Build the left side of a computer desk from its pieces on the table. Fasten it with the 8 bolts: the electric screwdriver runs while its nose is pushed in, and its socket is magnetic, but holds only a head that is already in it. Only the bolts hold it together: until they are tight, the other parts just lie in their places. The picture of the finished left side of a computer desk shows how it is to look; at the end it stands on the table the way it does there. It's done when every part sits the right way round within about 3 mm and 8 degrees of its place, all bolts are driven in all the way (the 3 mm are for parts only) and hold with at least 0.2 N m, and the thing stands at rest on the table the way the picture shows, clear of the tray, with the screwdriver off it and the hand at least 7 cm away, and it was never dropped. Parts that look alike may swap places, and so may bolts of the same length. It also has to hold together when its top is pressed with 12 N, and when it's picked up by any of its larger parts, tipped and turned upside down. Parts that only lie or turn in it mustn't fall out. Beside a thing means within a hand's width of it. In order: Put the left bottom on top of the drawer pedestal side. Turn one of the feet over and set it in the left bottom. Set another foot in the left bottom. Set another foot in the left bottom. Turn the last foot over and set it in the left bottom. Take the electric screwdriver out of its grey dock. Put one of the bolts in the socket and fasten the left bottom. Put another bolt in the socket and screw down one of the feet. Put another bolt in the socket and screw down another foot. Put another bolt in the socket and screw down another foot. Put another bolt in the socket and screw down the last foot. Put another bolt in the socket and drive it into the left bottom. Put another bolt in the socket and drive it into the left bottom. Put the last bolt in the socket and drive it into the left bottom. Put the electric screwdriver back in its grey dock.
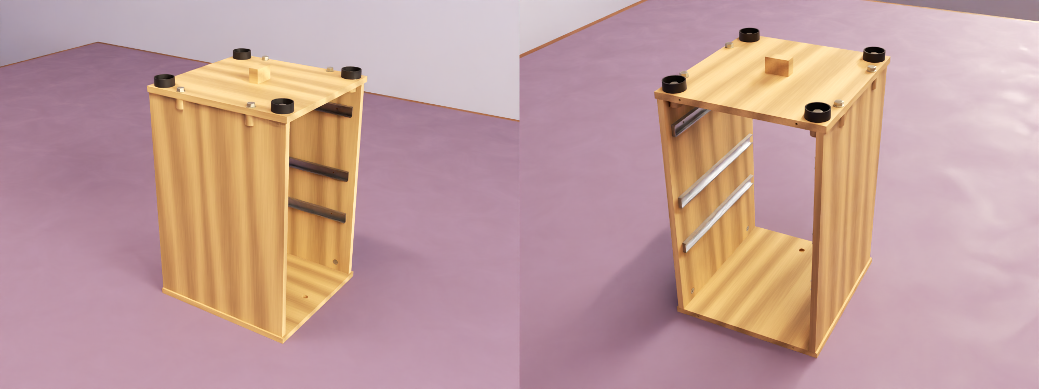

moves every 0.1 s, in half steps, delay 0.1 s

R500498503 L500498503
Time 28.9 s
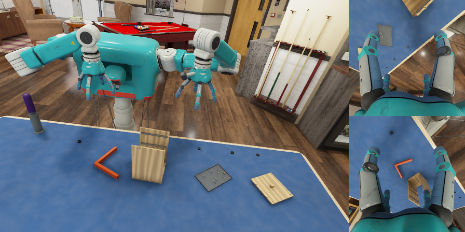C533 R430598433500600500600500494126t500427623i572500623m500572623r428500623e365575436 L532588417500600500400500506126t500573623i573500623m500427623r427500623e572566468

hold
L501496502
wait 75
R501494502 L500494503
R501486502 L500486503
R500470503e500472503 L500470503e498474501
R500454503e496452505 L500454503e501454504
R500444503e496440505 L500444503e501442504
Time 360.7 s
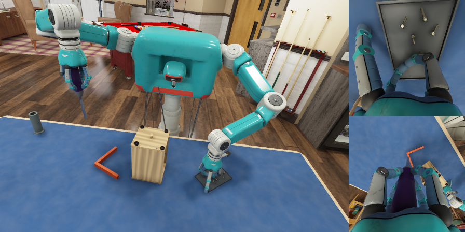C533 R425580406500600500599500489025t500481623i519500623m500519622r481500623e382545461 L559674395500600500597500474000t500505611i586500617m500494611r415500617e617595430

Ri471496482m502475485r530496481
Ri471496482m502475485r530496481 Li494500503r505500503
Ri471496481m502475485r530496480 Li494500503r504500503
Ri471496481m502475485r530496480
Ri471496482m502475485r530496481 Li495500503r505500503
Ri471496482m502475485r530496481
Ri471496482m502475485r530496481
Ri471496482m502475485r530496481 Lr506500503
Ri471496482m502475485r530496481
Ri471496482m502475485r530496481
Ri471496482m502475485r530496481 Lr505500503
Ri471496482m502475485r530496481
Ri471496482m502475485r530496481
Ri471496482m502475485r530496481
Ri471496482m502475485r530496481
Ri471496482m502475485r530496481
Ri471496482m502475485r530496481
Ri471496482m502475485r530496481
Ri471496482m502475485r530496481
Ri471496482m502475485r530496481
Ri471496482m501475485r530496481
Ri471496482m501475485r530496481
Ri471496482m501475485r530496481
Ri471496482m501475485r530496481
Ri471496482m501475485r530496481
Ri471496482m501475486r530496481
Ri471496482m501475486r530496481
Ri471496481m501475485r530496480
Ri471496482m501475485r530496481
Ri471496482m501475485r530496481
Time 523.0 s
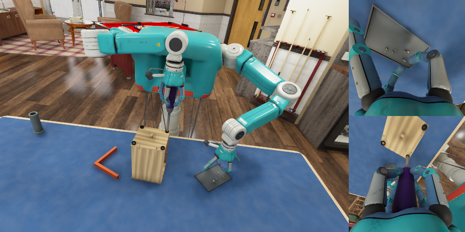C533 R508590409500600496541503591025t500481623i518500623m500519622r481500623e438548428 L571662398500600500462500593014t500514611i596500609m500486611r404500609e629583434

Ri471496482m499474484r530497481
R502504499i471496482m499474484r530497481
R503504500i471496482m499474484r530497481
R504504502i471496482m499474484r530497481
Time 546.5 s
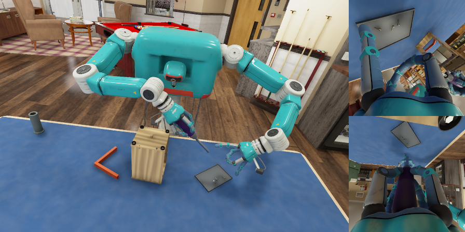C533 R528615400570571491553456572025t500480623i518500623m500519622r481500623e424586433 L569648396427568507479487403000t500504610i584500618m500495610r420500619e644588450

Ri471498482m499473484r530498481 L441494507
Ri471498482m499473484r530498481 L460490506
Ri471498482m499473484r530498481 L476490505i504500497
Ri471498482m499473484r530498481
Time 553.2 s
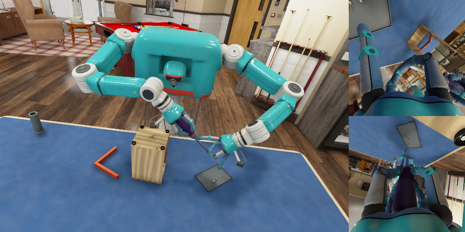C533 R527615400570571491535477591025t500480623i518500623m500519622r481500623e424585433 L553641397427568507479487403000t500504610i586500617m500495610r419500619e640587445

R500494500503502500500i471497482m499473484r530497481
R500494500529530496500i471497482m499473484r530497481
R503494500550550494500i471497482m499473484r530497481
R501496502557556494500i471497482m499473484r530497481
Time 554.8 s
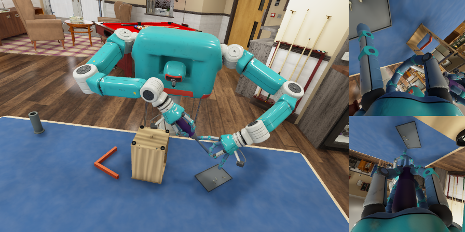C533 R528615400570571491534478591025t500480623i518500623m500519622r481500623e424586433 L553642397427568507479487403000t500504611i586500617m500497610r419500619e640587445

R501496504502502499500i471497481m499473484r530497481
R501496502534536496500i471497482m499473484r530497481 Lm500504497
R501494502557556494500i471497482m499473484r530497481 Lt500496497
R501494502566564493500i471497482m499473484r530497481
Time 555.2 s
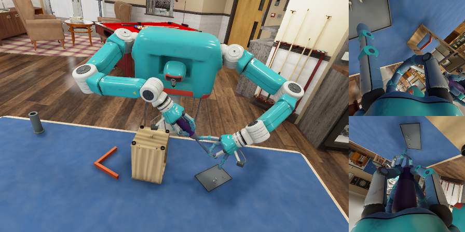C533 R528615400570570490534479592025t500480623i518500623m500519622r481500623e424586433 L553642397427568507479487403000t500504611i586500617m500498610r419500619e640587445

R500496503566566493500i471497482m499473484r530497481
R500496503566566493500i471497482m499473484r530497481
R502496503555554495500i471497482m499473484r530497481
R501496502530528498500i471497482m499473484r530497481
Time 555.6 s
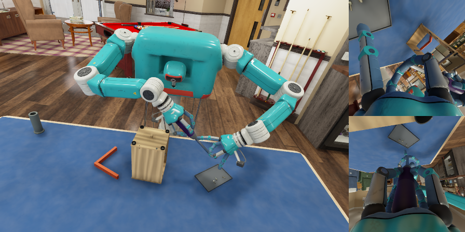C533 R527615400570571492568438539025t500480623i518500623m500519622r481500623e426589434 L553641397427568507479487403000t500504611i586500617m500497610r419500619e640587445

R501496502500500500500i471497482m499473484r530497481
R500496503470472502500i471497481m499473484r530497481
R500496503453454504500i471497481m499473484r530497481
R501496502452452505500i471497482m499473484r530497481
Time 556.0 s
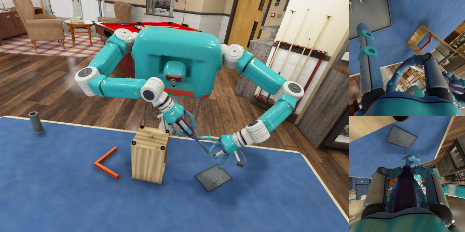C533 R527615400569571492568439541025t500480623i518500623m500519622r481500623e425589434 L553642397427568507479487403000t500504611i586500617m500497610r419500619e640587445

R501496502462462505500i471497482m499473484r530497481
R501496502480480502500i471497482m499473484r530497481
Ri471497481m499473484r530497481
Ri471497481m499473484r530497481
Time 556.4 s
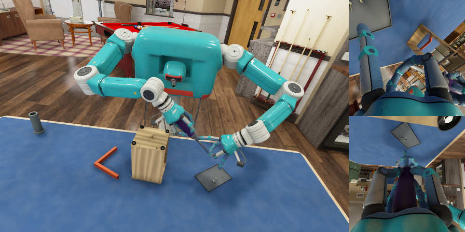C533 R528615400570571491553456572025t500480623i518500623m500519622r481500623e425588434 L553642397427568507479487403000t500504611i586500617m500497610r419500619e640587445

Ri471497481m499473484r530497481
Ri471497482m499473484r530497481e514542512
Ri471497482m499473484r530497481
Ri471497482m499473484r530497481
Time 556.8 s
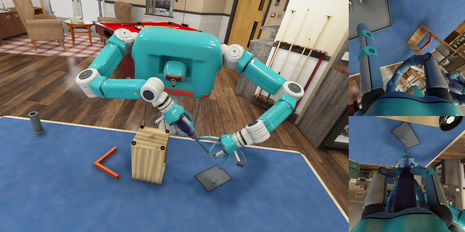C533 R527616400570571491554456572025t500480623i518500623m500519622r481500623e427593435 L553642397427568507479487403000t500504611i586500616m500497610r419500619e640587445

Ri471497481m499473484r530497481
Ri471497481m499473484r530497481 Li501500499
Rt500520489i471497482m499473484r530497481 Lt500497498m500504498
Ri471497482m499473484r530497481 Lm500503498
Ri471497482m499473484r530497481 Li503500498r499500500
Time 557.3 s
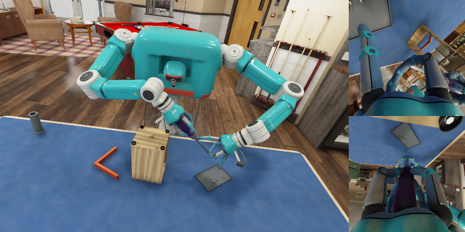C533 R527615400570571491554456572025t500481623i518500623m500519622r481500623e427593435 L553642397427568507479487403000t500504611i585500618m500497610r419500619e640587445

Ri471497482m499473484r530497481 L501498502i504500497r498500499
Ri471497482m499473484r530497481 L504500502
Ri471497482m499473484r530497481 L507502503i504500497r498500499
R500494503i471497481m499473484r530497481 L510506500t500498498r498500499
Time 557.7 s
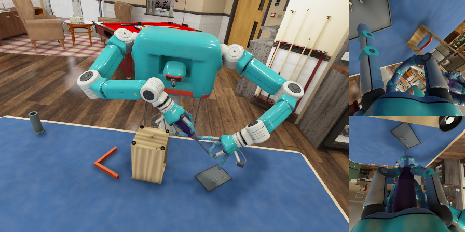C533 R528616400570571491554456572025t500480623i518500623m500519622r481500623e427593435 L553642397427568507479487403000t500504611i586500617m500497610r417500618e640587445

Ri471497481m499473484r530497481 L514510500r498500499
Ri471497482m498473484r530497481 L518514502r499500499
Ri471497482m498473484r530497481 L517512503m500502499r498500499
Ri471497482m498473484r530497481 L513510501i503500498r499500499
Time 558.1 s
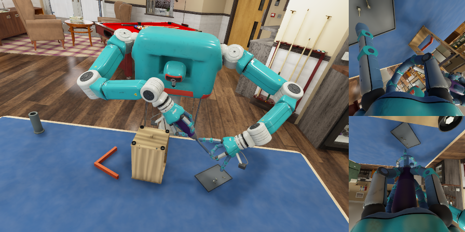C533 R528616400570571491554456572025t500480623i518500623m500519622r481500623e427593435 L556645397427568507479487403000t500504611i588500616m500497610r415500617e641588447

Ri471497482m498473484r530497481 L508506501
Ri471497482m498473484r530497481 L504502502r498500498
Ri471497482m498473484r530497481 Lr500500499
Ri471497482m498473484r530497481
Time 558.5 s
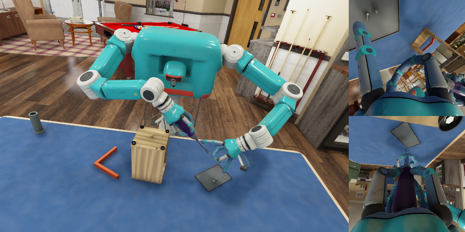C533 R528615400570571491554456572025t500480623i518500623m500519622r481500623e427593435 L558647397427568507479487403000t500504611i590500614m500497610r414500616e641589447

Ri471497482m498473484r530497481
Ri471497482m498473484r530497481
Ri471497482m498473484r530497481 Lr499500500
Ri471497482m498474484r530497481
Ri471497482m498474484r530497481
Ri471497482m498474484r530497481
Ri471497482m498473484r530497481
Ri471497482m498473484r530497481
Ri471497482m498474484r530497481
Ri471497482m498474484r530497481
Ri471497482m498474484r530497481
Ri471497482m498474484r530497481
Ri471497482m498474484r530497481
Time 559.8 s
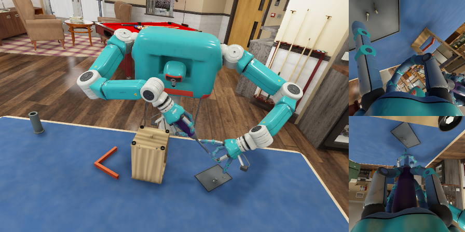C533 R528615400570571491554456572025t500481623i518500623m500519622r481500623e427593435 L558647397427568507479487403000t500504611i590500614m500497610r413500616e641589447

Ri471497482m498474484r530497481
Ri471497482m498474484r530497481
Ri471497482m498474484r530497481
Ri471497482m498474484r530497481
Ri471497482m498474484r530497481
Ri471497482m498474484r530497481
Ri471497482m498474484r530497481
Ri471497482m498474484r530497481
Ri471497482m498474484r530497481
Ri471497482m498474484r530497481
Ri471497482m498474484r530497481
Ri471497482m498474484r530497481
Ri471497482m498474484r530497481
Ri471497482m498474484r530497481
Ri471497482m498474484r530497481
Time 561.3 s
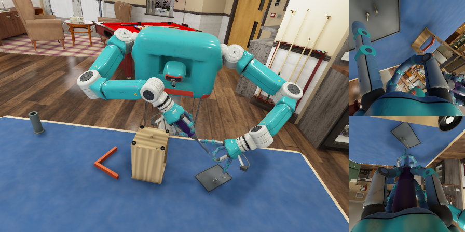C533 R528615400570571491554456572025t500481623i518500623m500519622r481500623e427593435 L558647397427568507479487403000t500504611i590500614m500497610r413500616e641589447

Ri471497482m498474484r530497481
Ri471497482m498474484r530497481
Ri471497482m498474484r530497481
Ri471497482m498474484r530497481
Ri471497482m498474484r530497481
Ri471497482m498474484r530497481
Ri471497482m498474484r530497481
Ri471497482m498474484r530497481
Ri471497482m498474484r530497481
Ri471497482m498474484r530497481
Ri471497482m498474484r530497481
Ri471497482m498474484r530497481
Ri471497482m498474484r530497481
Ri471497482m498474484r530497481
Ri471497482m498474484r530497481
Ri471497482m498474484r530497481
Ri471497482m498474484r530497481
Ri471497482m498474484r530497481
Ri471497482m498474484r530497481
Ri471497482m498474484r530497481
Ri471497482m498474484r530497481
Ri471497482m498474484r530497481
Ri471497482m498474484r530497481
Ri471497482m498474484r530497481
Ri471497482m498474484r530497481
Ri471497482m498474484r530497481
Ri471497482m498474484r530497481
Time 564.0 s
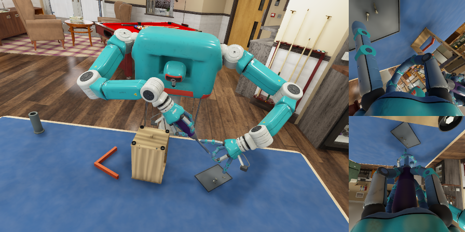C533 R528615400570571491554456572025t500481623i518500623m500519622r481500623e427593435 L558647397427568507479487403000t500504611i590500614m500497610r413500616e641589447

Ri471497482m498474484r530497481
Ri471496482m498474484r530497481
Ri471496482m498474484r530497481
Ri471496482m498474484r530497481
Ri471496482m498474484r530497481
Ri471496482m498474484r530497481
Ri471496482m498474484r530496481
Ri471496482m498474484r530496481
Ri471496482m498474484r530496481
Ri471496482m498474484r530496481
Ri471496482m498474484r530496481
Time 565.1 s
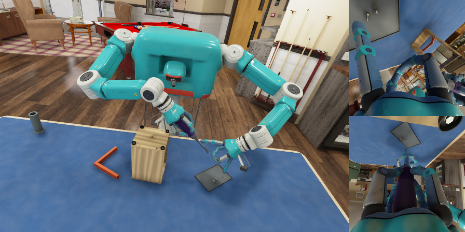C533 R528615400570571491554456572025t500481623i518500623m500519622r481500623e427593435 L558647397427568507479487403000t500504611i590500614m500497610r413500616e641589447

Ri471496482m498474484r530496481
Ri471496482m498474484r530496481
Ri471496482m498474484r530496481 L501494502
R492486503i471496482m498474484r530496481 L508488501t500499499i501500499m500501499r498500499
R482476503i471496482m498474484r530496481 L520478501502500499500t500501500i504500497m500498500r494500496
R467460506503504500500i471496482m498474484r530496481 L529474499507492493500t500508500m500491501r491500493
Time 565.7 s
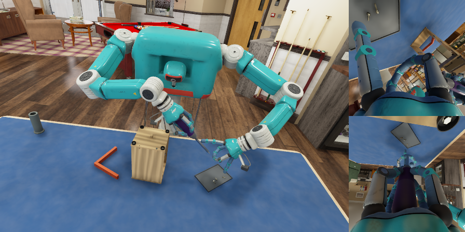C533 R527614400570571491554456572025t500481623i518500623m500519622r481500623e426593435 L559645397427568507479487403000t500504611i590500614m500497610r412500615e641588447

R456450507511510502500i471496482m498474484r530496481 L534474496517482486500t500508500m500491501
R454446508525524504500i471496482m498474484r530496481 L525490494528468478500i503500497
R460450509539542507500i471496482m498474484r530496481 L513506494537454469500i503500497
R465452510549556510500i471496482m498474484r530496481 L505518494541446464500t500501500i503500497
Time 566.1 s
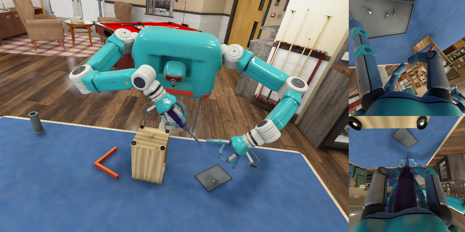C533 R518605401567574492564449558025t500480623i518500623m500519622r481500623e420588435 L565643396435576506496505400010t500512611i593500612m500489611r404500609e643582447

R470454509555564512500i471496482m498474484r530496481 L501522494539440462500i502500498
R473456510555568512500i471496482m498474484r530496481 L501524494534434461500
R473458510554572513500i471496482m498474484r530496481 L501524494531432461500i502500498
R473458510551574513500i471496482m498474484r530496481 L501524494527430462500i502500498
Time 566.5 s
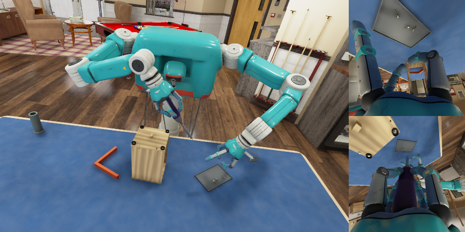C533 R511597403556582493583444499025t500480623i518500623m500519622r481500623e419580433 L566649394457590504545525414011t500512611i591500613m500488611r404500609e639576440

R473458510549576514500i471496482m498474484r530496481 L500524493522428462500
R475458510546578514500i471496482m498474484r530496481 L500524493516426464500
R477460509542578514500i471496482m498474484r530496481 L499524496512426465500i504500497
R477460509539580514500i471496482m498474484r530496481 L499526496507432468500
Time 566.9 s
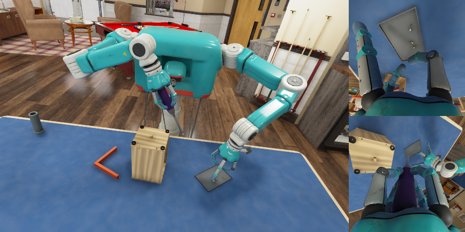C533 R505589405544590495568463436025t500481623i518500623m500519622r481500623e419570431 L567655392482598502587517454011t500512611i590500614m500488611r404500609e631575433

R475462510538582515500i471496482m498474484r530496481e503450498 L499526496503440473500
R474468511534584517500i471496482m498474484r530496481 L500524497501458480500i503500497
R470476514532584517500i471496482m498474484r530496481 L500516500499478488500i503500497
R466484514529584516500i471496482m498474484r530496481 L501510504i503500497
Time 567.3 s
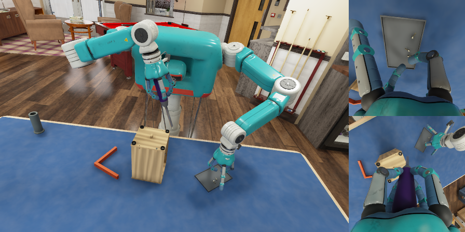C533 R498582407529596498511494401025t500481623i518500623m500519622r481500623e420559431 L567662391500600501600500491011t500512611i593500611m500488611r404500609e622577427

R462488512524584517500i471496482m498474484r530496481 L500500503500498500500
R459492514520586518500i471496482m498474484r530496481e483466510
R458494517518588519500i471496482m498474484r530496481e476450515 Le500498497
R457496516515588518500i471496482m498474484r530496481
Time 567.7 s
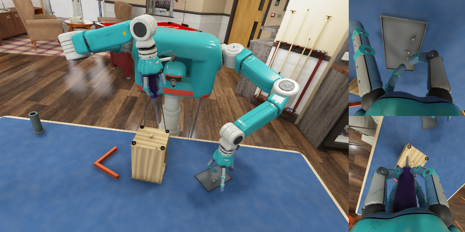C533 R489581410514599500449508414025t500481623i518500623m500519622r481500623e416551433 L567663392500600501600500492011t500512611i593500611m500488611r404500609e622578427

R459494512513584518500i471496482m498474484r530496481 L499492498
R464506511509572516500i471496482m498474484r530496481
R476510507504554512500i471496482m498474484r530496481e488478511
R485512506503532508500i471496482m498474484r530496481e490476510
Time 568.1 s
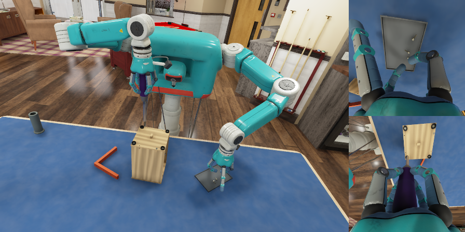C533 R481583411503600502412504452025t500481623i518500623m500519622r481500623e413546435 L567662391500600501600500492011t500512611i593500611m500488611r404500609e622577427

R493508505501514504500i471496482m498474484r530496481
R500502503i471496482m498474484r530496481e498492504
R501502502500502500500i471496482m498474484r530496481
Ri471496482m498474484r530496481
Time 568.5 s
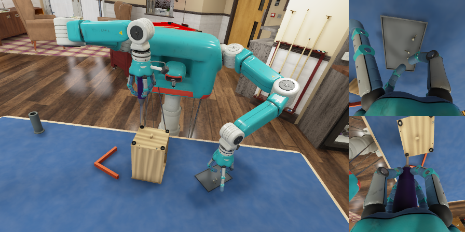C533 R480585412502600502409502459025t500481623i518500623m500519622r481500623e413544436 L567662391500600501600500492011t500512611i593500611m500488611r404500609e622578427

Ri471496482m498474484r530496481
R501494504i471496482m498474484r530496481
Ri471496482m498474484r530496481
Ri471496482m498474484r530496481
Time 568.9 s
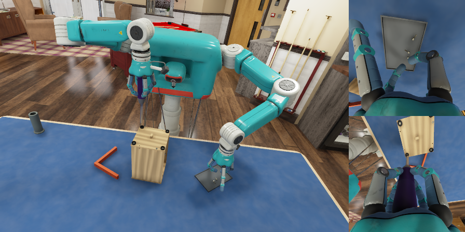C533 R480585412502600502409503459025t500481623i518500623m500519622r481500623e413544436 L567662391500600501600500492011t500512611i593500611m500488611r404500609e622577427

Ri471496482m498474484r530496481
R500494503i471496482m498474484r530496481
Ri471496482m498474484r530496481
Ri471496482m498474484r530496481
Ri471496482m498474484r530496481
Ri471496482m498474484r530496481
